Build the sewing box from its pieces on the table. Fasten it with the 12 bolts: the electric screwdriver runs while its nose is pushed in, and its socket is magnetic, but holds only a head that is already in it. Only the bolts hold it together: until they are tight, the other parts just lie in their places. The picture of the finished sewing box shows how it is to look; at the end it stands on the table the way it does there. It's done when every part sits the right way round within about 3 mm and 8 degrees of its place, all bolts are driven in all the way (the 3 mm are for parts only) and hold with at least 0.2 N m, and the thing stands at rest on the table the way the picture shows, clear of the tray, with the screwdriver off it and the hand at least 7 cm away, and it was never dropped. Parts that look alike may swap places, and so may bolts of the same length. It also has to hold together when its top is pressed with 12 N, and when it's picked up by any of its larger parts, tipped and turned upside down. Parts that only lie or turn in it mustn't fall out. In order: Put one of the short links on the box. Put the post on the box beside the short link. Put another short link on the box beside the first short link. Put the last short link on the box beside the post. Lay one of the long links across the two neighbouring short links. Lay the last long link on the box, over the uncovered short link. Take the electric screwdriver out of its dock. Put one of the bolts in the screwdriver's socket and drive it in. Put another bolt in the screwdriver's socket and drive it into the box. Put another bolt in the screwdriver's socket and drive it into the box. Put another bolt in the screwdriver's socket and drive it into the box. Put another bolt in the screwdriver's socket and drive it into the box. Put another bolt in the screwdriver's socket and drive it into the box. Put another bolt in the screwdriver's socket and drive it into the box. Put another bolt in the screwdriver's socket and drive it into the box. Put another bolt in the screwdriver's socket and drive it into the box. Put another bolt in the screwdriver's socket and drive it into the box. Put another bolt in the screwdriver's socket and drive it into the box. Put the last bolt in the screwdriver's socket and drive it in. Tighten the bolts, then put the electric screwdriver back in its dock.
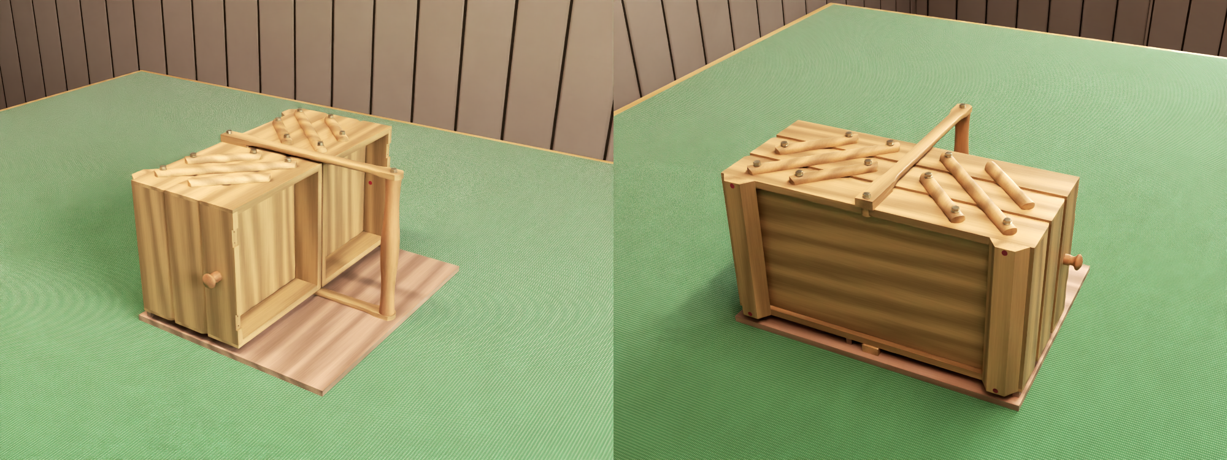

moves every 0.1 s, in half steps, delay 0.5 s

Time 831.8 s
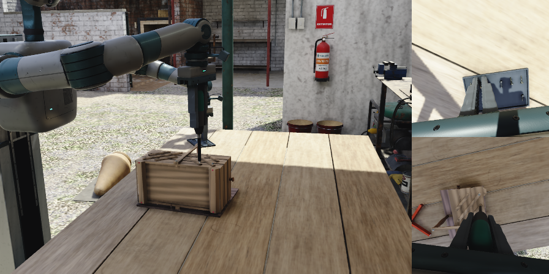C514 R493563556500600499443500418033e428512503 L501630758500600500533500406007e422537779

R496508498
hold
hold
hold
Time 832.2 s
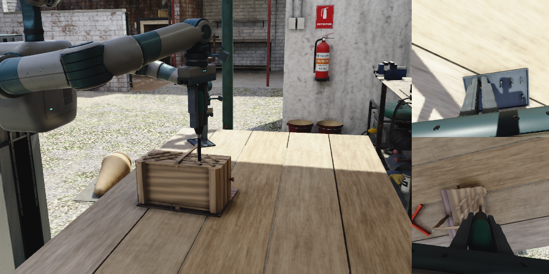C514 R493563556500600499443500418033e428512503 L501630758500600500533500406007e422537779

hold
R498508499
hold
hold
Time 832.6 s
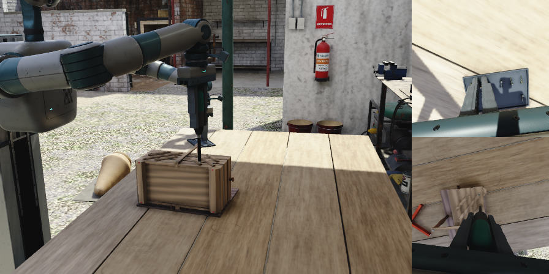C514 R493563556501600500443500418033e428512503 L501630758500600500533500406007e422537779

hold
hold
R498508499
hold
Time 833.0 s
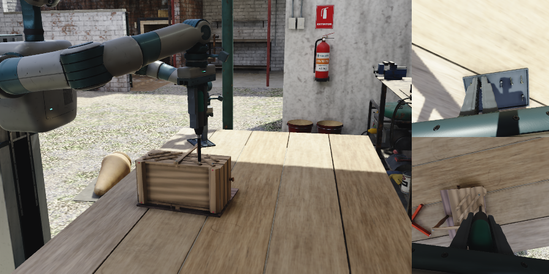C514 R493563556500600500443500418033e428512503 L501630758500600500533500406007e422537779

hold
hold
hold
R496508498
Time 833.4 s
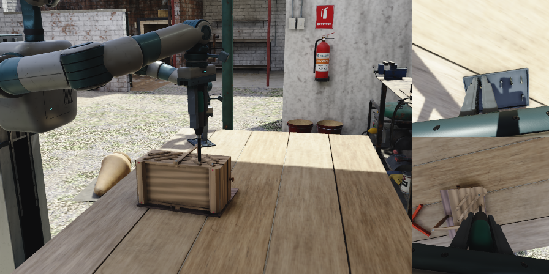C514 R493563556500600500443500418033e428512503 L501630758500600500533500406007e422537779

hold
hold
hold
hold
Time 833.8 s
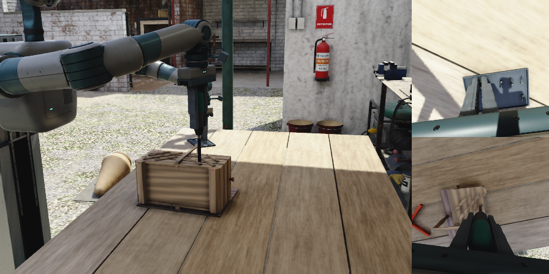C514 R493564556500600499443500418033e428512503 L501630758500600500533500406007e422537779

R498508499 L498498499
L498500499500500500493
hold
hold
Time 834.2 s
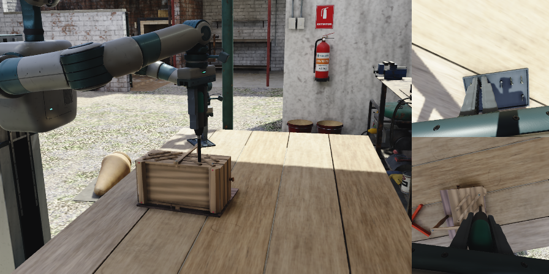C514 R493564556501600500443500418033e428512503 L500630758500600500533500406007e422537779

hold
R498508499
hold
hold
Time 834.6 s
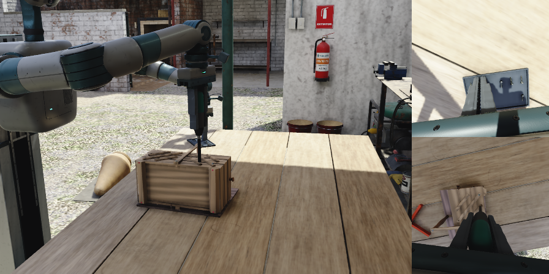C514 R493564556500600500443500418033e428512503 L500630758500600500533500406002e422537779

hold
hold
R498508499
hold
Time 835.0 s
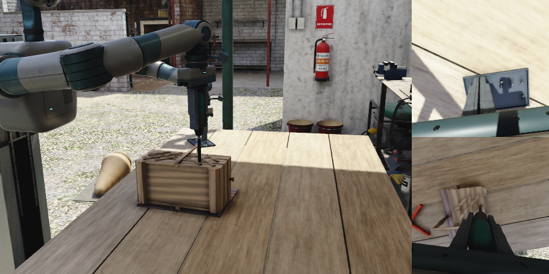C514 R493564556500600500443500418033e428512503 L500630758500600500533500406002e422537779

hold
hold
hold
R496508498
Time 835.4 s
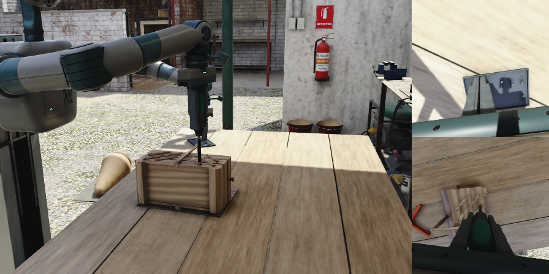C514 R493564556500600500443500418033e428513503 L500630758500600500533500406002e422537779

hold
hold
hold
hold
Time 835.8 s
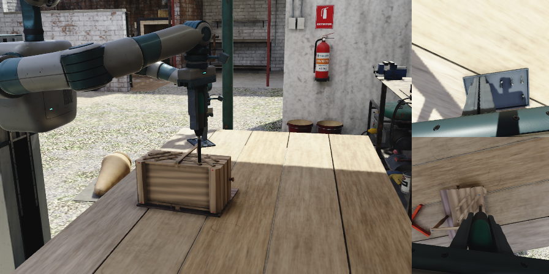C514 R493564556500600499443500418033e428513503 L500630758500600500533500406002e422537779

R498508499 L499488497
L500464496
L498432486497496501500
L495402464489492504500
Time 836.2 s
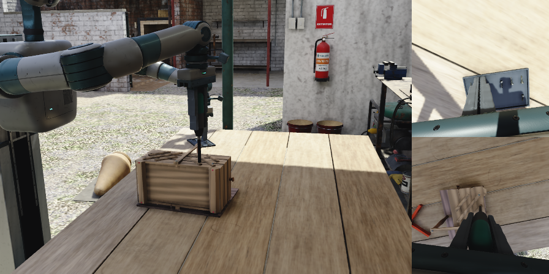C514 R493564556501600500443500418033e428513503 L500630758500600500533500406002e422537779

L492394434481486506500
L490406402470480512500
L489428372461474517500e523494489
R498508499 L487450353455470520500
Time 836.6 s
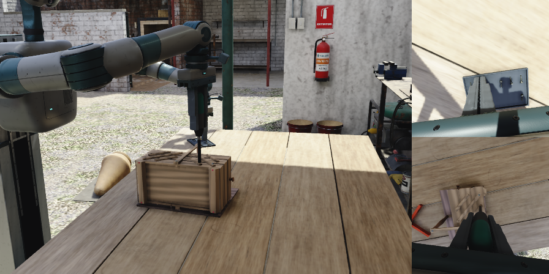C514 R493565556500600499443500418033e428513503 L501626758500600500533500406002e421536780

L484462345452470521500
L484470341451468523500
L484472341452470526500
L484470341452470530500
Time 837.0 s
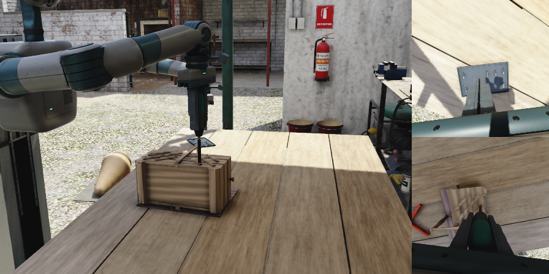C514 R493564556500600500443500418033e428513503 L499611745496599487543490410002e422533780

L485470339451472532500
L486468340453472533500
L486468340454474535500
L488466341454474535500e539534470
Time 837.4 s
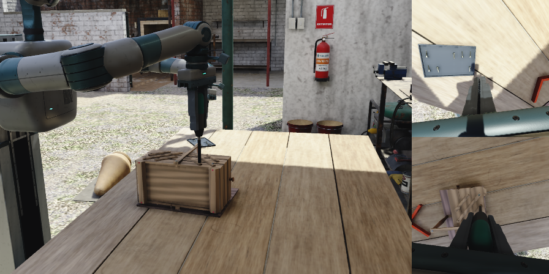C514 R493565556500600500443500418033e428513503 L497606720489591461560475424002e426535777

L486468340455476538500
L487468343455478538500
L487466345456480541500
L486466346456482541500
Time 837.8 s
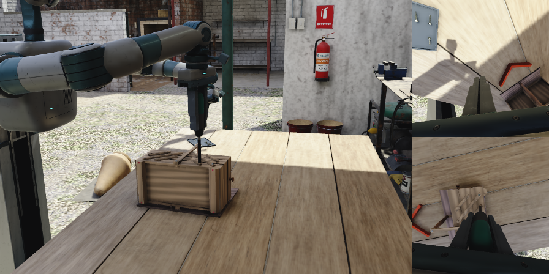C514 R493565556500600500443500418033e428513503 L495602698482578440573470439002e431540774

L487464347457484543500
L487464349457486543500e542568440
L488464352458490544500
L486468355462492542500
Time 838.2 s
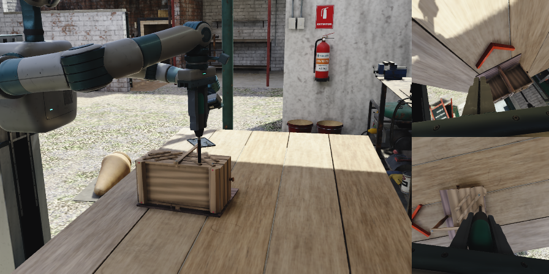C514 R493565556500600500443500418033e428513503 L493596669476553418587475458002e437546768

L486474364467494535500
L484480386478496523500
R496508498 L486488415488498512500
hold
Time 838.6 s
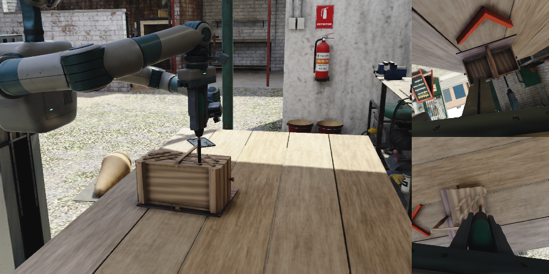C514 R493565556500600500443500418033e428513503 L491591645473526407595489470002e444556760

L493498477
R498508499
hold
L498498499500500500500
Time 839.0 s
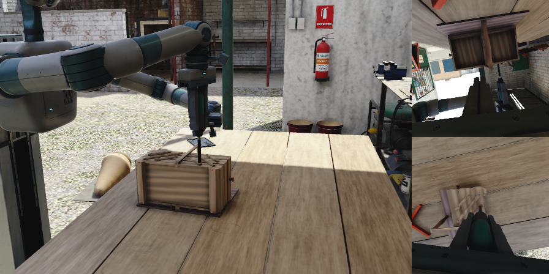C514 R493565556500600500443500418033e428513503 L490587627473509404596499473002e449566750

hold
hold
hold
hold
